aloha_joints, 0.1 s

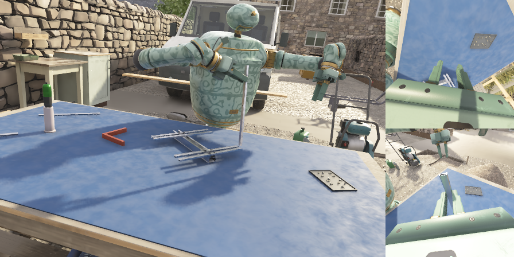R joints 80 73 -58 100 -60 75 -98, 511 -259 323, 19 89 -41, 96 -10 24, 14. L joints 99 40 -75 97 -114 99 90, 550 131 251, 12 -37 -92, 88 -39 27, 34. Torso joints 255. Base. Camera 1344 -935 457, -82 48 -31, 47 88 9
[1.733, 0.705, -1.303, 1.686, -1.991, 1.734, 1.565, 0.31, 1.403, 1.279, -1.015, 1.738, -1.048, 1.313, -1.705, 0.12, 0.255, 0.000, 0.000, 0.000]

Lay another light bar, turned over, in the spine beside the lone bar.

[1.718, 0.686, -1.278, 1.666, -1.985, 1.698, 1.573, 0.31, 1.206, 1.236, -0.928, 1.860, -0.759, 0.998, -1.795, 0.00, 0.255, 0.000, 0.000, 0.000]
